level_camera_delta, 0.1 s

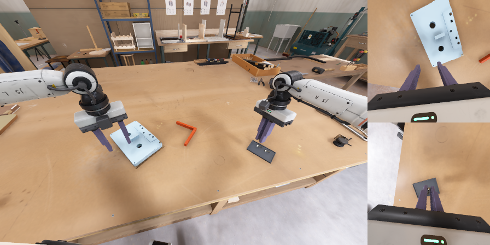R 350 432 357, 4 99 -11, -35 12 93, 11. L -251 386 293, 0 100 0, 85 0 53, 58. Base. Camera 525, 0 68 73, 100 0 0

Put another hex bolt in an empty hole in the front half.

R495500504500499500496 L495500497500499500500 B500500509
